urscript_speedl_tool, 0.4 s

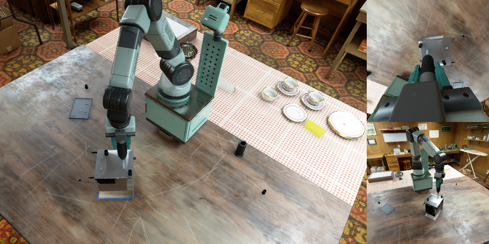R -130 861 639, 0 100 0, -99 0 -14, 35. Camera 1198, 8 75 66, 99 -10 0

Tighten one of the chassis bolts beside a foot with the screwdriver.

speedl(in_tool([0.000, 0.000, 0.001, 0.00, 0.00, 0.00]), a=5)
rq_move(255)
